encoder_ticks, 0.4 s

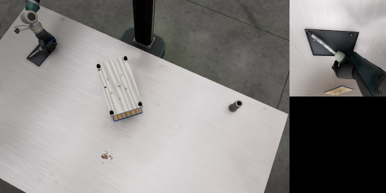R joints 15 61 -29 85 102 -58 129, 527 -296 46, 60 76 -24, -32 -4 -95, 0, tips 35 64 102, 20 38 67, 6 37 67, -9 33 62, -22 32 59. Torso joints 694. Base. Camera 885 477 1310, -28 -13 -95, -44 90 1
2224,2745,1719,3013,3205,1390,3520,0,35,64,102,20,38,67,6,37,67,-9,33,62,-22,32,59,694,0,0,2048

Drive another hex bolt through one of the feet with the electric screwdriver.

2116,2714,1827,2993,3357,1459,3394,0,35,65,101,21,45,58,5,45,61,-10,41,55,-23,42,48,694,0,0,2048
